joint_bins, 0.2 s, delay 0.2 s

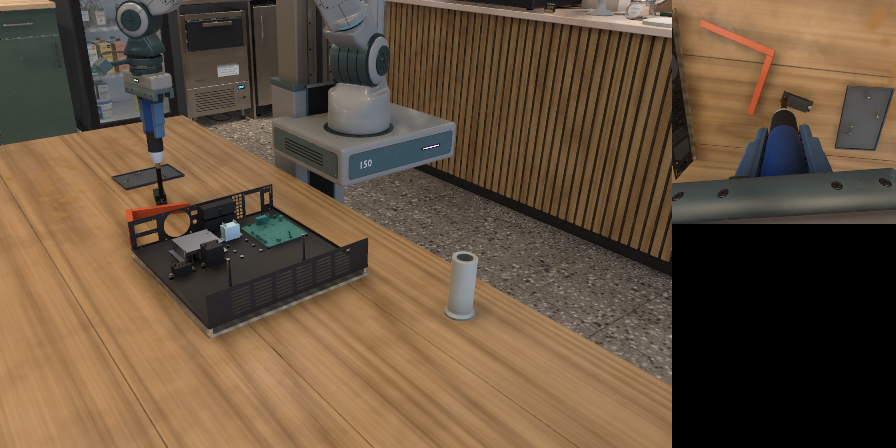R joints 67 34 -51 111 34 51 -56, -69 -446 931, 0 -1 -100, -98 -18 0, 32. Torso joints 500. Base. Camera 1146 -868 1304, -72 54 -43, 59 80 0

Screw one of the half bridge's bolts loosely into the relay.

128 128 128 128 128 128 128 1 128 128 128 128
